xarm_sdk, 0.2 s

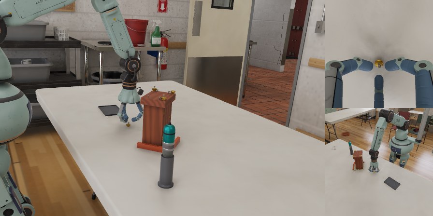R 501 -38 27, 0 0 -100, -1 -100 0, 26, tips 0 -21 132, 18 11 133, -18 10 132. Base. Camera -50 -1214 494, 50 81 -29, 86 -51 6
arm.set_servo_cartesian([500.9, -38.4, 26.8, 179.8, 0.3, -0.7])
arm.set_gripper_position(154)
arm.move_thumb(0.0, -20.8, 132.4)
arm.move_index(18.5, 10.7, 132.7)
arm.move_middle(-17.7, 10.4, 132.2)
base.move(0.0, 0.0, 0.0)

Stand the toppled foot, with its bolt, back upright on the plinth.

arm.set_servo_cartesian([500.7, -39.0, 13.4, 179.8, 0.3, -0.6])
arm.move_thumb(0.0, -21.0, 132.5)
arm.move_index(18.7, 10.9, 132.3)
arm.move_middle(-17.5, 10.6, 132.3)
base.move(-0.1, 0.1, 0.0)
